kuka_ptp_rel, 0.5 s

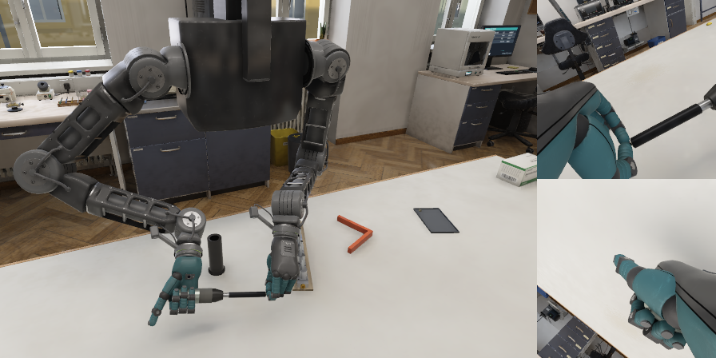R joints -4 56 -58 123 -43 -76 -88, 392 -292 123, 96 -20 17, 13 -22 -97, 0, tips 64 96 80, 22 33 65, 5 30 59, -11 30 62. L joints -11 3 -41 110 -13 -50 33, 381 -86 75, 9 -33 -94, -96 23 -18, 0, tips 17 -40 106, 19 -54 108, 7 -45 64, -10 -42 58. Torso joints 416. Base. Camera 903 -335 685, -80 37 -46, 42 91 1

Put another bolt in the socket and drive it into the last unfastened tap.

R: PTP_REL {A1 0.00, A2 0.04, A3 0.02, A4 0.10, A5 0.05, A6 -0.04, A7 -0.05}
L: PTP_REL {A1 1.45, A2 2.34, A3 -0.88, A4 0.44, A5 0.92, A6 -0.35, A7 2.12}
L: SET_thumb({thumb_x -0.2, thumb_y 2.7, thumb_z 1.3})
L: SET_index({index_x -0.5, index_y -1.2, index_z 0.4})
L: SET_middle({middle_x 0.0, middle_y 1.0, middle_z 3.2})
L: SET_ring({ring_x 0.0, ring_y 0.5, ring_z 1.0})
